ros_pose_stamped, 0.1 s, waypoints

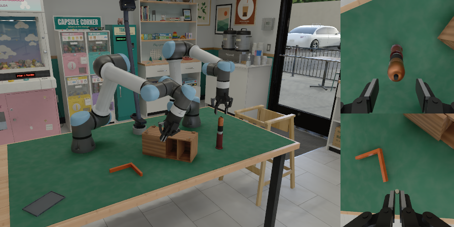R 561 -111 200, -29 -34 -90, 16 91 -39, 6. L 492 332 249, 0 0 -100, -34 -94 0, 55. Camera 1676 -736 758, -81 48 -32, 51 86 0
right_pose: {position: {x: 0.5609, y: -0.1107, z: 0.2000}, orientation: {x: -0.107, y: -0.968, z: 0.187, w: 0.128}}
right_gripper: {position: 0.0062}
left_pose: {position: {x: 0.4921, y: 0.3321, z: 0.2491}, orientation: {x: 0.985, y: -0.172, z: 0.001, w: 0.002}}
left_gripper: {position: 0.0551}

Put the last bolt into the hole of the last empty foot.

right_pose: {position: {x: 0.5501, y: -0.0112, z: 0.2000}, orientation: {x: -0.022, y: -0.973, z: 0.134, w: 0.188}}
right_gripper: {position: 0.0039}
left_pose: {position: {x: 0.4923, y: 0.3323, z: 0.2487}, orientation: {x: 0.985, y: -0.172, z: -0.002, w: 0.009}}
